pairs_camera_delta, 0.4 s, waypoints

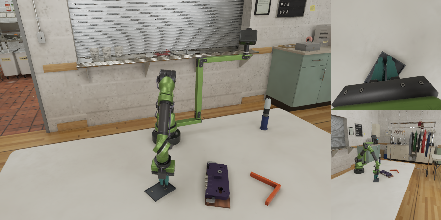R -4 313 1032, 5 78 62, 99 4 -13, 12. Camera 725, -2 -91 -40

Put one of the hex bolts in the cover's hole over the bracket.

position x=+0 y=+6 z=+3 rotation rx=+0.0 ry=+0.1 rz=+0.1 grip=-3
